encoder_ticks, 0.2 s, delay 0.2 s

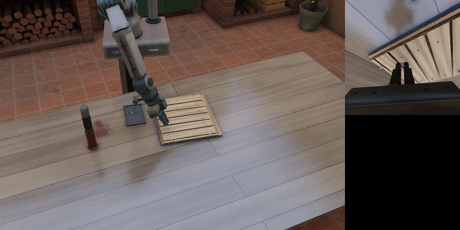R joints 9 59 20 101 27 14 85, 595 151 61, 14 40 -90, -94 34 1, 6. Torso joints 605. Base. Camera 1710 55 1097, -74 8 -66, 12 99 0
2147,2720,2281,3194,2350,2211,3018,6,605,0,0,2048

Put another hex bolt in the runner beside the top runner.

1783,2723,1940,3049,2193,2448,3403,3,604,0,0,2048
